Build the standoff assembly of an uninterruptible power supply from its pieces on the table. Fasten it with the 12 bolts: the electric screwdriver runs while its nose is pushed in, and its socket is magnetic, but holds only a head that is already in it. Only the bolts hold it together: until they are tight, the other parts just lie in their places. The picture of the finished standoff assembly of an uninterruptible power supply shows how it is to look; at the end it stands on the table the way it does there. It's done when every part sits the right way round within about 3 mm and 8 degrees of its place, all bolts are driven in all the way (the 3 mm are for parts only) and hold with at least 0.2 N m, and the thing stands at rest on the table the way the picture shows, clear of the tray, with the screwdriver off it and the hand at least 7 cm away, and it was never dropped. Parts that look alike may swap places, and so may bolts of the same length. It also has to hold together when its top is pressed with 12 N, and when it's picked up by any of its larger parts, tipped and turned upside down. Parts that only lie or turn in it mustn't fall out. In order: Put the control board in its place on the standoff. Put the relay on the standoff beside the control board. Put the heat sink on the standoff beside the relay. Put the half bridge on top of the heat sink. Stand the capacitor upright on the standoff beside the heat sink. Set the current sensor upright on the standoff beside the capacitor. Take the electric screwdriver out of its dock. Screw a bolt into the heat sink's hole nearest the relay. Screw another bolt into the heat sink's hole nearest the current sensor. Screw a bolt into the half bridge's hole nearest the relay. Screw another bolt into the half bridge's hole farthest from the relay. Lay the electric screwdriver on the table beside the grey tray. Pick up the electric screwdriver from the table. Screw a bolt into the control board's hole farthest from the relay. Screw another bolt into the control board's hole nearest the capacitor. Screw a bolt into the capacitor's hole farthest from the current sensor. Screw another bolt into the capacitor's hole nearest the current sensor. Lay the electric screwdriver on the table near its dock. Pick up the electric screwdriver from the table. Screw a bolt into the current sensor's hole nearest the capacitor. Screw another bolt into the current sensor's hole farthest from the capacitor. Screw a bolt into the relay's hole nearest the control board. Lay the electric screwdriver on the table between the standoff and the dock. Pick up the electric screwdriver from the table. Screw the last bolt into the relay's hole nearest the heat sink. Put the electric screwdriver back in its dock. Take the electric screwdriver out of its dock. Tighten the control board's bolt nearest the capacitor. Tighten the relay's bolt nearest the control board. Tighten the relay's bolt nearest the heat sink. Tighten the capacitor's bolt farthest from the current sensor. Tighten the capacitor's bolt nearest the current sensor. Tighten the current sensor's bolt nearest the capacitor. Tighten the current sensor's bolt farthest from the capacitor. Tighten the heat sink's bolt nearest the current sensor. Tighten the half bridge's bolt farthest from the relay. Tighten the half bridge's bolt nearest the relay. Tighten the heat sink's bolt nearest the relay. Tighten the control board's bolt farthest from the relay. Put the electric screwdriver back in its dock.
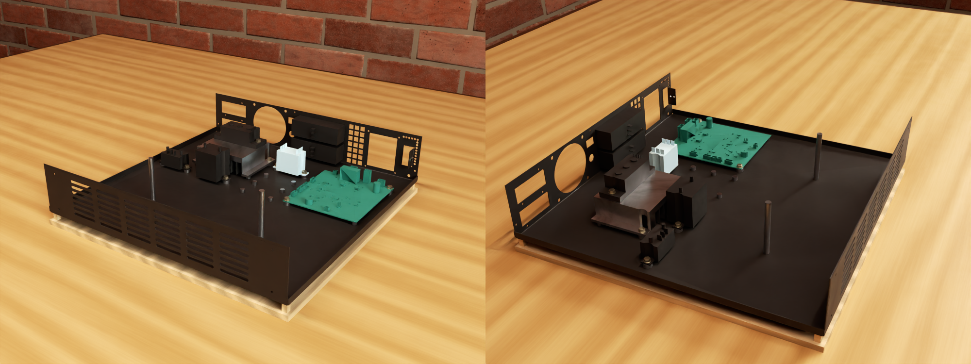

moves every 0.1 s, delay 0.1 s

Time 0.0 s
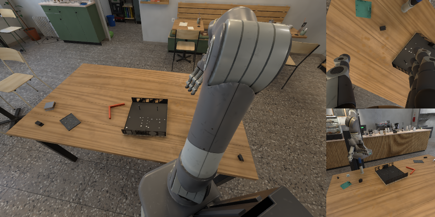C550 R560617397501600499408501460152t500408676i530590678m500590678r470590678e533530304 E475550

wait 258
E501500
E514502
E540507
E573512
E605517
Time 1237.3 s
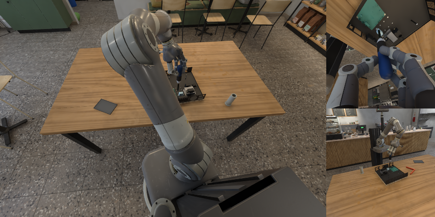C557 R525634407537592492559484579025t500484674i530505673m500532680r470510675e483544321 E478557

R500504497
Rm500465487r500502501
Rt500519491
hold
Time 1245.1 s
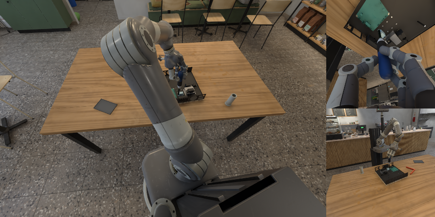C557 R526643406537593490558486581025t500484674i530505673m500532680r470508674e482546323 E478557

R500502500t500519491m500466487r500502501
Rr500503502
R500503499
R500503499t500518492m500468489r500497498
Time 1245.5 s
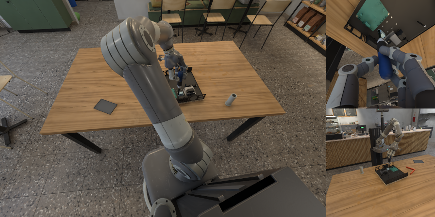C557 R526644406537593490558486581025t500484674i530505673m500532680r470509675e482546323 E478557

R500503500r500496498
hold
R501503500m500465488r500502502
R501504500r500503502
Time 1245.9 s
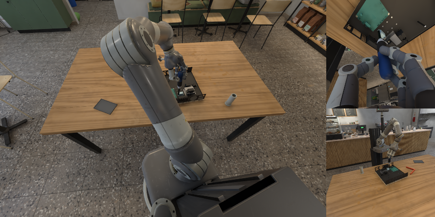C557 R526644406537593490558486580025t500484674i530505673m500533680r470507674e481546323 E478557

hold
Rt500518492
Rt500517492m500468489r500496497
R500502499
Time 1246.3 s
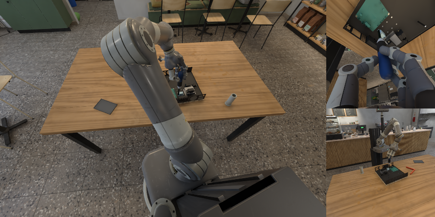C557 R527645406537593490558486580025t500484674i530505673m500533680r470510676e481547323 E478557

Rr500496498
Rt500518492m500465488r500502502
R500503500m500465487r500503502
hold
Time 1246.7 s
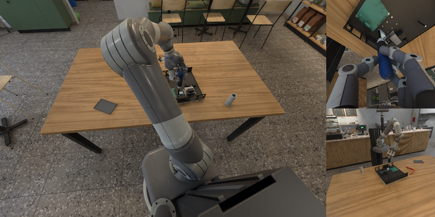C557 R527645406537593490558486580025t500484674i530505673m500533680r470508675e481546323 E478557

Rm500468489r500497498
Rt500517493r500496498
hold
Rt500518491m500465487r500502501
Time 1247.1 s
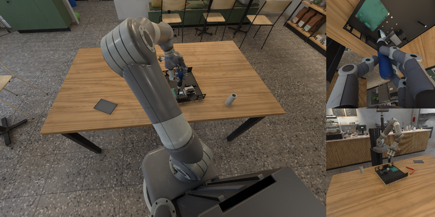C557 R527645406537593490558486580025t500484674i530505673m500533680r470508674e481547323 E478557

Rt500518492
hold
R500503499
Rm500467489r500496498
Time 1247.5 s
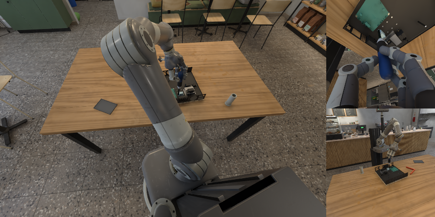C557 R527645406537593490558486581025t500484674i530505673m500533680r470510675e481547323 E478557

hold
R499503500m500466488r500499500
Rm500465488r500502502
R500503500
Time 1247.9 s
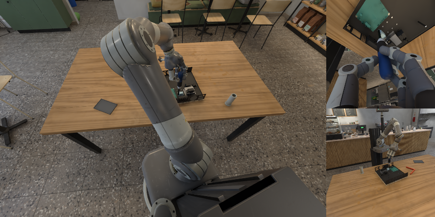C557 R526645406537593490557485581025t500484674i530505673m500533680r470508675e481547323 E478557

R500503500r500501501
Rm500467489r500496497
hold
Rt500517493
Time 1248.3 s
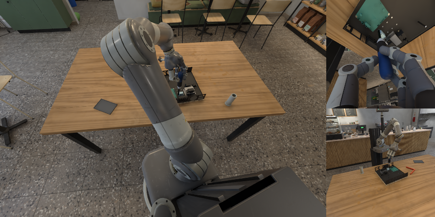C557 R527645406537592490558485581025t500484674i530505673m500533680r470508675e481547323 E478557

R500503500t500518492m500465488r500502502
Rm500465487r500503502
R500503499
Rt500517493m500467489r500497498
